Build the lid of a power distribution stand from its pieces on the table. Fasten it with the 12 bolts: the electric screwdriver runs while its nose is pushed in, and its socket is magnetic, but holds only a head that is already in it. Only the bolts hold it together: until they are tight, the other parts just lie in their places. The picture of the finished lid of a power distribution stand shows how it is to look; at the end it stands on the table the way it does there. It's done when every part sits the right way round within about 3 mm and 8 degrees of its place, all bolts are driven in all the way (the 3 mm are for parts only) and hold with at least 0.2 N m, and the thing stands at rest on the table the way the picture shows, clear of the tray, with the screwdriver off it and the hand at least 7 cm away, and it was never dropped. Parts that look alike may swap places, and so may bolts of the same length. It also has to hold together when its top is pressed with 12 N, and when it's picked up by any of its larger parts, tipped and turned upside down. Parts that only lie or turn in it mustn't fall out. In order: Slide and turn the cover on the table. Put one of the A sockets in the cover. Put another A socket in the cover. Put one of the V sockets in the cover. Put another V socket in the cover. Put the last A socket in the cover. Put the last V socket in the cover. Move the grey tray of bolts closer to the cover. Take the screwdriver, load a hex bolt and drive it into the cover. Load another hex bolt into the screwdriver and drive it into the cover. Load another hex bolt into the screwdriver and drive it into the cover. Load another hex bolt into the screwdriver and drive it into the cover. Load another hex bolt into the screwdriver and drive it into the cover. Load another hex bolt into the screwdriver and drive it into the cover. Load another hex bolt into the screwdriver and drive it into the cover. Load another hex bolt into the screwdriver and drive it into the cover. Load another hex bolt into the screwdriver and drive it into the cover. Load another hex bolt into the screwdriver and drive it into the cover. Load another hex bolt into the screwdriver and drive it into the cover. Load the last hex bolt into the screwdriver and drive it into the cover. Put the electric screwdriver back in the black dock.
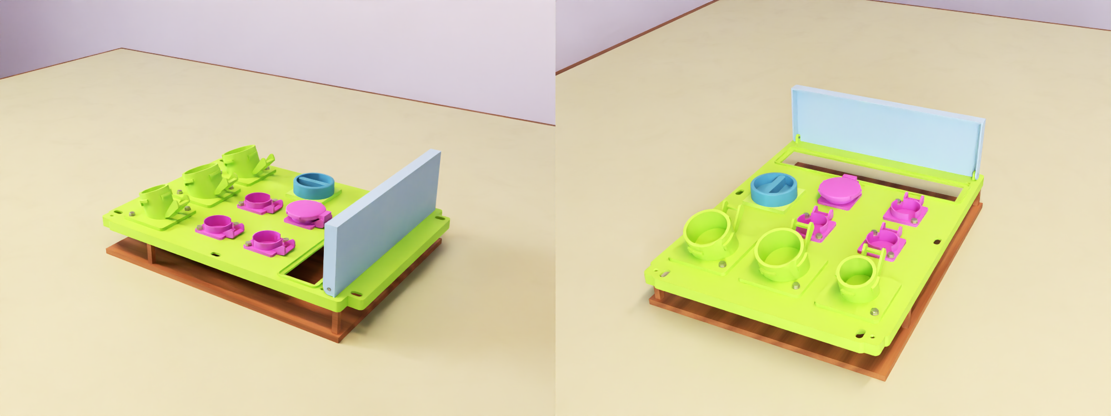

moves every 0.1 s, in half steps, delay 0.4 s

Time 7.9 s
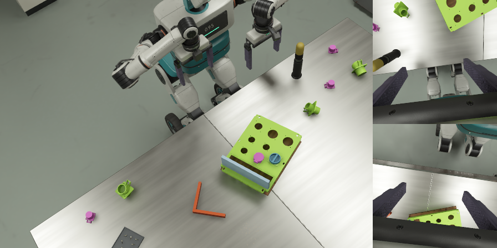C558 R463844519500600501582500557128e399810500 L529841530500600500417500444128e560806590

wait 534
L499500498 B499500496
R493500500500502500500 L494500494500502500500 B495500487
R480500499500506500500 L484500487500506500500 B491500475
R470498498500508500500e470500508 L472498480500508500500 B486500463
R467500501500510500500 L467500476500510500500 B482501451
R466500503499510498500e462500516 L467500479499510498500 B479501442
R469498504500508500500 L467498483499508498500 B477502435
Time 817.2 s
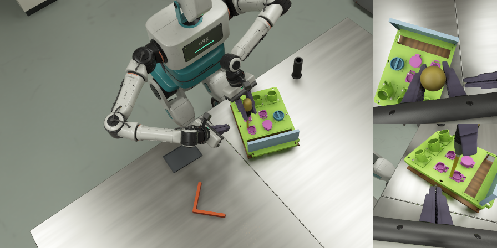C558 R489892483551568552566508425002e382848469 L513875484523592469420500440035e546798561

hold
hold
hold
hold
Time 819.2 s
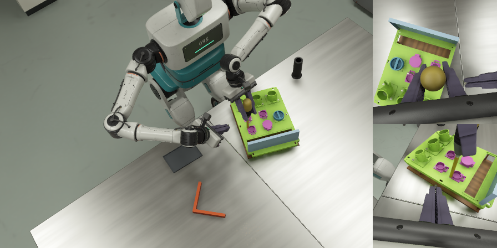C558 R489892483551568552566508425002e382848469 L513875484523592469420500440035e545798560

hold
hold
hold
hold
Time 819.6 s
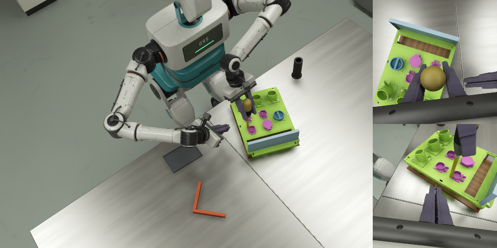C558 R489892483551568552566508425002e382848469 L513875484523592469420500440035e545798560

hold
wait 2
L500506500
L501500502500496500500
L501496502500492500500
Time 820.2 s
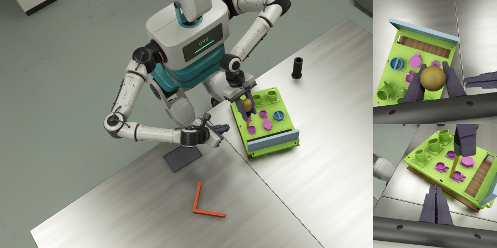C558 R489892483551568552566508425002e382848469 L513875484523592469420500440035e545798560

L501496502
L500496500500496500500
L501492502
L501490502
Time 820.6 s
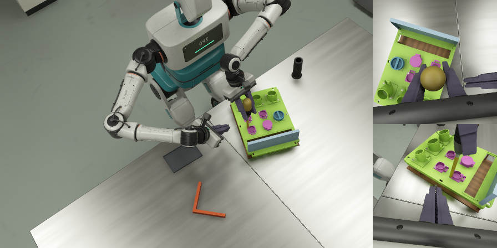C558 R489892483551568552566508425002e382848469 L513874484524592470422500438035e545798561

hold
L500496500
hold
hold
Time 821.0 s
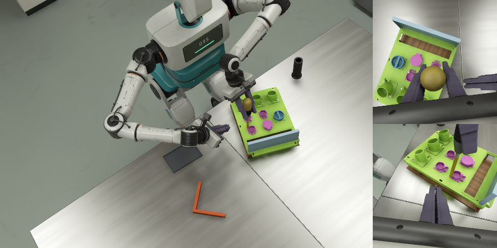C558 R489892483551568552566508425002e382848469 L513874484524592470423500436035e544797560

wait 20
L500484500
L498466501499498503500
L496456508494490513500
L493456514486478526500
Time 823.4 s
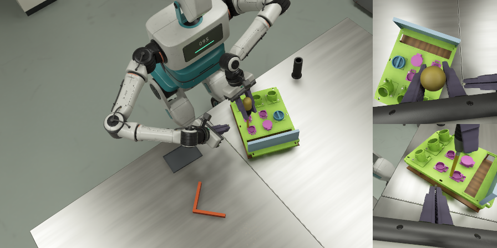C558 R489892483551568552566508425002e382848469 L513873484524592470423500436035e545797561

L489462519481466539500e546490554
L482466524477458549500
L482474524482462548500
L483484521488470539500
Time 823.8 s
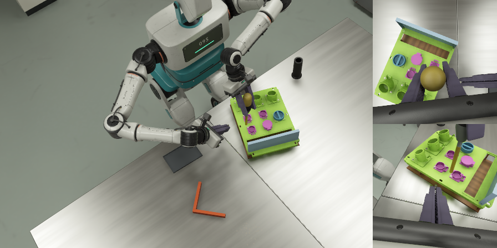C558 R489892483551568552566508425002e382848469 L513866485520593468427492432035e546795563

L484500508494482523500
R500500500 L484514498498492511500
L491514497
L497506499
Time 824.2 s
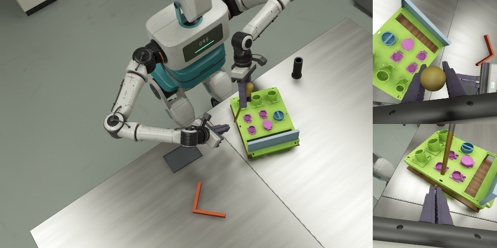C558 R489892483551568552566508425002e382848469 L509860490499590457457461419035e557795576

L498500501
R500498500
hold
hold
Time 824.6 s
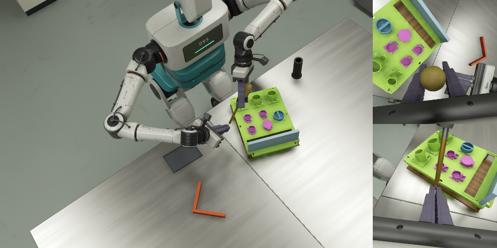C558 R489892483551568552566508425002e382848469 L507862490494589455466456417035e560797577

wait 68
R500500500498502501500
R501496502494508499500
R503490505492512498500
R505488504
R504490502
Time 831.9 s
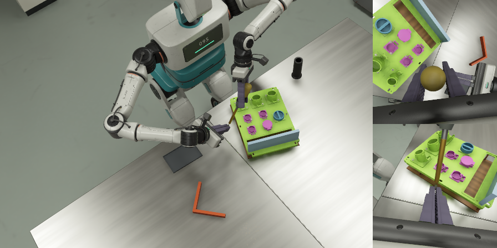C558 R489892483551568552566508425002e382848469 L507862490494589455466456417035e560797577

R503494501
R503496501501498502500
R503496501505490504500
R501498502509482506500
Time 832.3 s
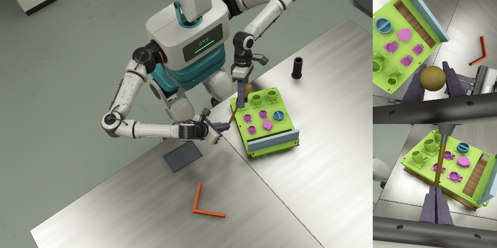C558 R490890483554570546561505421002e380846470 L507862490494589455466456417035e560797577

R501496502511480505500
R501498502508484504500
R501498502500500500500
R502498499494514494500
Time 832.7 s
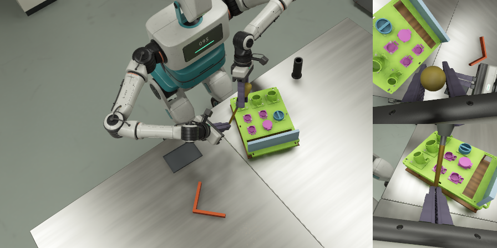C558 R490889484550570551565508425002e382846469 L507862490494589455466456417035e560796577

R499496498494512494500
hold
hold
hold
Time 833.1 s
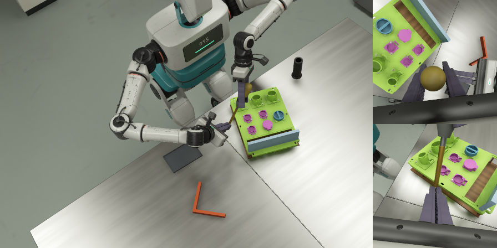C558 R490889484546570555569511429002e388847467 L507862490494589456466456417035e560797577

hold
hold
hold
hold
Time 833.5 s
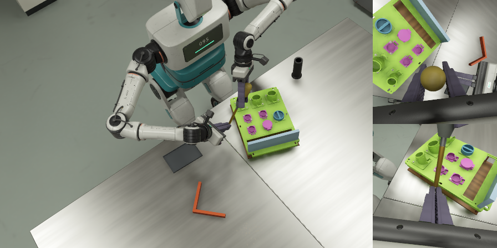C558 R490889483549570552567509426002e385847468 L507862490494589455466456417035e560797577

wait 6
R501498502502500499515
R501500502502500499512
hold
hold
hold
R494494494 L506490501501500497500
R486484486498500501500 L514482500501502494500
R472478476493500507500 L524484493506508484500
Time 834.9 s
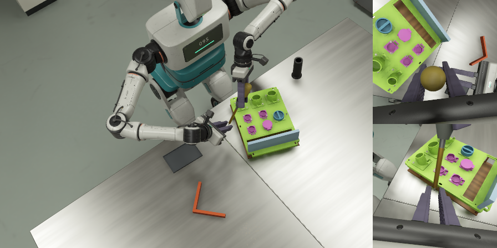C558 R490889484549569553567509426017e385847468 L507862491494589456465456417035e560797577

R460478469484500516500 L535496481514514471500
R446474459475500524500 L541508468519518461500
R433468451468500528500e494450502 L545516460522522454500
R426464446465500531500 L542520462521522459500e438500440
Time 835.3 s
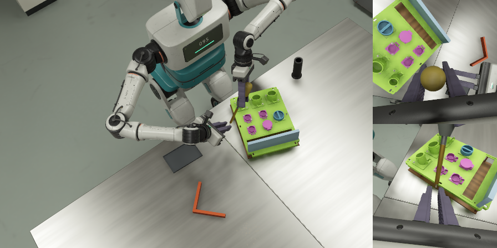C558 R489887482549570552567509426014e384846468 L508861491496590456464458417035e559796577

R426466446466500532500e499456503 L532526469517516467500
R439474456473500528500 L521534481510510479500
R457476468480500521500 L509530492503504491500
R473488482487498513500 L502524499502502499500
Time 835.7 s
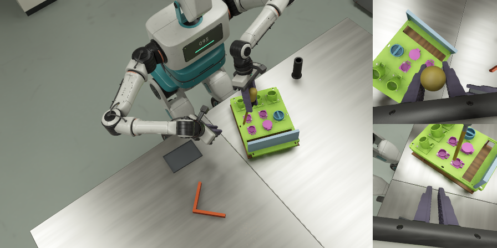C558 R477881473536585539565507425014e382839468 L517862484516594469444482419035e550794566

L498510501
L498502501500500500500
hold
hold
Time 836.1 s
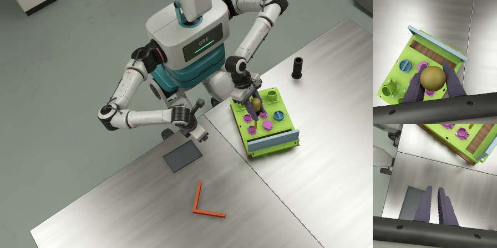C558 R464875464519596520564503423014e382831469 L522869480529592475436500423035e542797559

hold
hold
hold
hold
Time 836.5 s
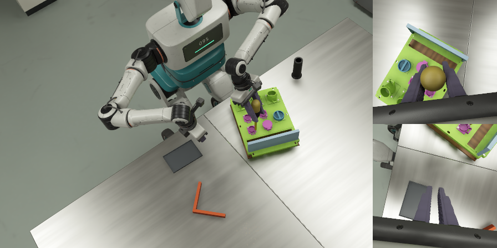C558 R463874463516597518565503424014e382831469 L521871480529592475436500423035e543797558

hold
hold
hold
hold
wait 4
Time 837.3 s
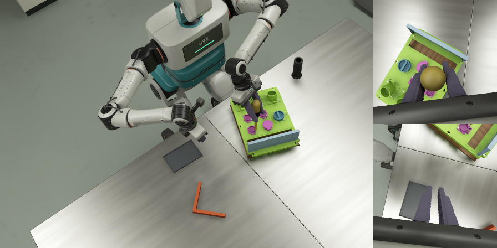C558 R463874463516597518565503424014e382831469 L521871480529592475436500423035e543797558

hold
hold
hold
hold
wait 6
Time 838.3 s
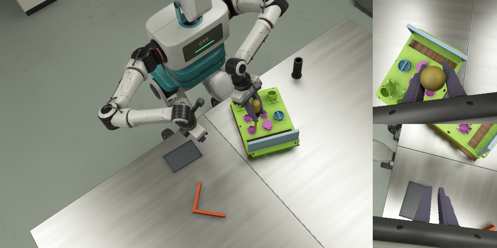C558 R463874463516597518565503424014e382831469 L521871480529592475436500423035e543797558

hold
hold
hold
hold
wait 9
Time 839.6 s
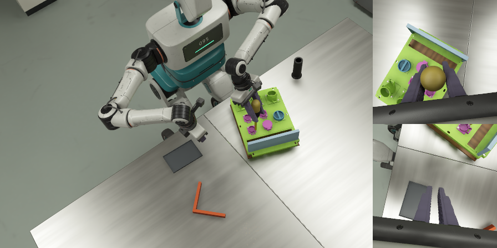C558 R463874463516597518565503424014e382831469 L521871480529592475436500423035e543797558

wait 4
L500500500
L500502500
L500504500
L498504501
L498502501
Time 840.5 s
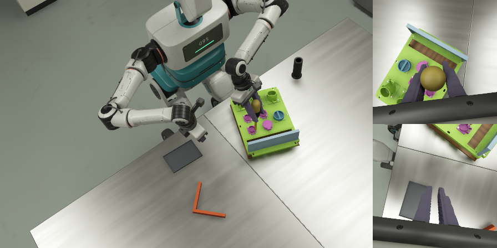C558 R463874463516597518565503424014e382831469 L521871480529592475436500423035e543797558

L500502500
L500504500
hold
L500500500
